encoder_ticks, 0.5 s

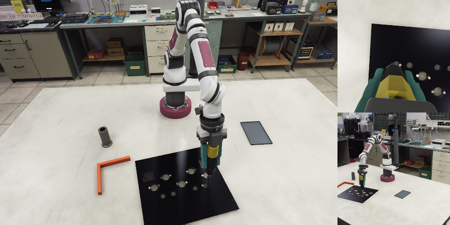R joints -11 34 92 -13 50 -14, 471 96 139, 18 4 -98, 21 -98 -1, 33. Camera 883 -28 675, -78 -1 -62, 2 100 -3
1919,2439,3099,1903,2616,1883,33

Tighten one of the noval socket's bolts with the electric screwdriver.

1917,2441,3101,1897,2611,1894,0
